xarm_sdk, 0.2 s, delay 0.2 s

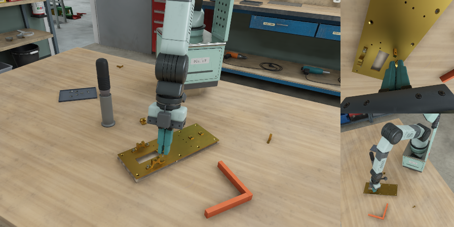R 232 450 54, 13 21 -97, -84 54 1, 6. Camera 400 960 506, -28 -80 -53, -95 31 4
arm.set_servo_cartesian([232.2, 449.8, 53.9, 179.7, 14.4, -123.0])
arm.set_gripper_position(55)

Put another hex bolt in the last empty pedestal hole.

arm.set_servo_cartesian([231.9, 449.9, 40.3, 179.6, 14.6, -122.5])
arm.set_gripper_position(2)
